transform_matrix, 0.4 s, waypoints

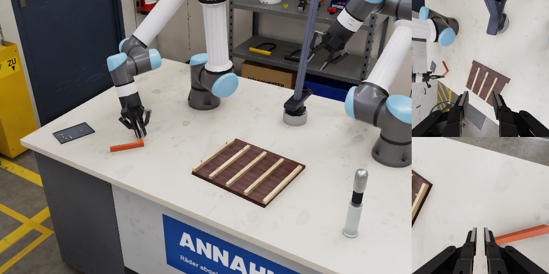R 520 -410 92, 9 35 -93, 44 -85 -28, 13. L 209 143 386, 13 -48 -87, -23 84 -50, 42. Camera 1658 631 1026, -71 -46 -54, -54 84 -2
right matrix: 0.892 0.442 0.091 0.520 0.387 -0.852 0.352 -0.410 0.234 -0.279 -0.931 0.092; gripper: 0.013
left matrix: -0.966 -0.226 0.128 0.209 -0.260 0.836 -0.484 0.143 0.003 -0.501 -0.866 0.386; gripper: 0.042

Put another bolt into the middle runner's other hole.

right matrix: 0.993 0.118 -0.033 0.528 0.122 -0.972 0.200 -0.561 -0.008 -0.203 -0.979 0.086
